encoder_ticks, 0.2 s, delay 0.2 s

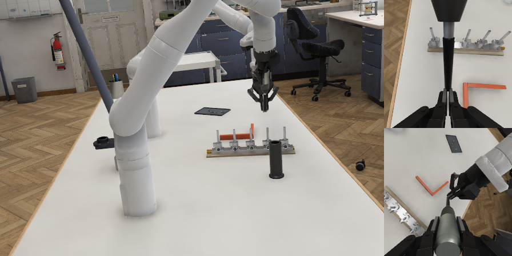R joints 3 37 -45 83 5 46 91, 514 71 261, 7 51 -86, 75 54 38, 32. L joints -36 59 -64 95 24 49 71, 528 183 120, -6 -52 -85, -99 11 0, 2. Camera 217 -1520 623, 1 95 -31, 99 -4 -10
2085,2471,1535,2989,2103,2573,3080,32,1638,2714,1324,3129,2324,2610,2855,2

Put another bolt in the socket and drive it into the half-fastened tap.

2085,2472,1534,2988,2102,2573,3080,22,1639,2715,1324,3129,2323,2610,2855,16
